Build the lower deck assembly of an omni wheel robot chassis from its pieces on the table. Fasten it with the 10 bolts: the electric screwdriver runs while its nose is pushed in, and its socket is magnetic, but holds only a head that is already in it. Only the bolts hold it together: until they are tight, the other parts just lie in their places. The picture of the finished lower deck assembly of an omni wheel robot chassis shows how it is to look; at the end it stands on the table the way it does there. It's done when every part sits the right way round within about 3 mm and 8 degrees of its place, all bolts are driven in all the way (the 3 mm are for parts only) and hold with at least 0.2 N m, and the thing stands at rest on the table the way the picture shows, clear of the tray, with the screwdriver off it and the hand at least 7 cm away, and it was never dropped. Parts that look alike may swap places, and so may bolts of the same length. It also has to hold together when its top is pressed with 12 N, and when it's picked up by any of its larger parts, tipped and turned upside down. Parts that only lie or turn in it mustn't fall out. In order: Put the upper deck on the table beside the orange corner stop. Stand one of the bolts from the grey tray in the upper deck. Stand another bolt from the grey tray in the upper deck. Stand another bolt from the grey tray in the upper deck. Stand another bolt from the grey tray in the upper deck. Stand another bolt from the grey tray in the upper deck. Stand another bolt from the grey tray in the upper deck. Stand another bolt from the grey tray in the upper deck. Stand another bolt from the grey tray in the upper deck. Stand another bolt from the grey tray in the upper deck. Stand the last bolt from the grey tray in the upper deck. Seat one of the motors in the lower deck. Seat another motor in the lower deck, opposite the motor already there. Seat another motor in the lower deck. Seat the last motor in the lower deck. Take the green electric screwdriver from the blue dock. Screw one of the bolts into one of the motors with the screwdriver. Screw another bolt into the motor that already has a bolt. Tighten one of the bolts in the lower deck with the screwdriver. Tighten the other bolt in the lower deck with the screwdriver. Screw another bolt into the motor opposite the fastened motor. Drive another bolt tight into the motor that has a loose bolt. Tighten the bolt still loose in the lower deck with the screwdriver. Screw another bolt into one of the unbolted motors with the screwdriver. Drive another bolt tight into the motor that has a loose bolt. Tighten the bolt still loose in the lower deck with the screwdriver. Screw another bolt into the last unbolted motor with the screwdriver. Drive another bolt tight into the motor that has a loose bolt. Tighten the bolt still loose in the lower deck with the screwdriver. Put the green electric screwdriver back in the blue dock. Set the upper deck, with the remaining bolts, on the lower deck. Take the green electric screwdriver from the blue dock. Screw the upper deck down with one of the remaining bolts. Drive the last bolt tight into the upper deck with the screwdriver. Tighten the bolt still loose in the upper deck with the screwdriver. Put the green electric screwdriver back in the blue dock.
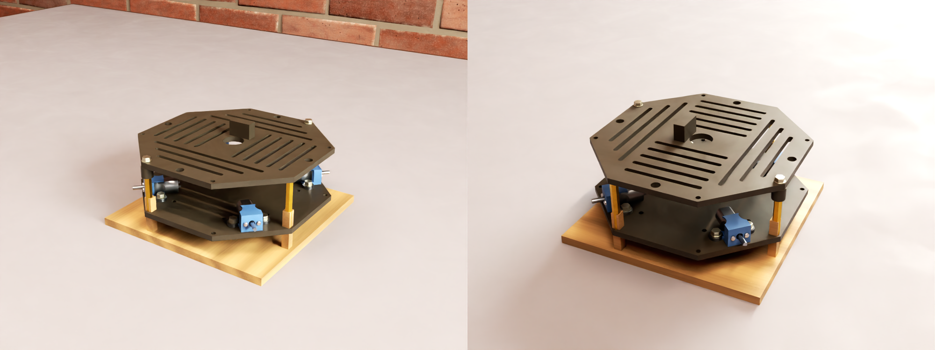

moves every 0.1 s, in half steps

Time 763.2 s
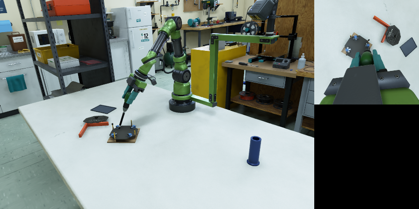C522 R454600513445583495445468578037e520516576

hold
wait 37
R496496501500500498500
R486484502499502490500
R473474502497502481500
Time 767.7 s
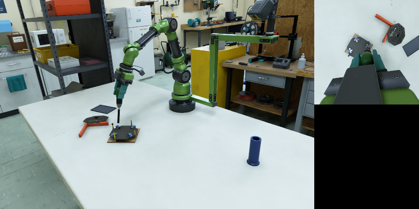C522 R443593513465593492441485579037e512518574

R450498497496500473500
R456508498497500477500
R468514500497500481500
R480516501498500486500
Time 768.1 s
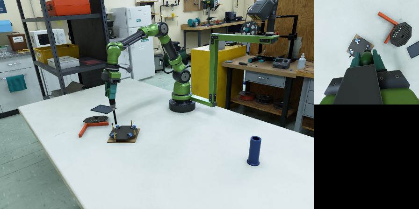C522 R434595512483598489439498579037e500522570

R490510503
hold
hold
hold
hold
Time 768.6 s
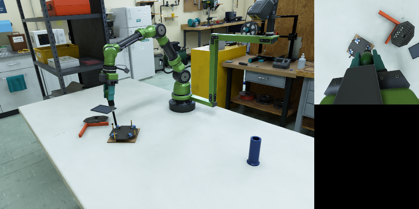C522 R433596513486598489439500579037e498523570

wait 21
R500500500
R500508500
R498512500
R498508500
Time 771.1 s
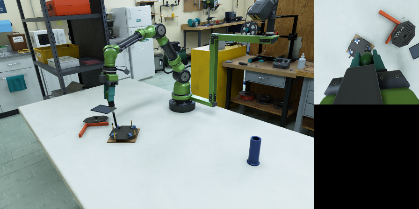C522 R433598513486598489439500579037e497524570

R500502500
hold
hold
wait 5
R500500500
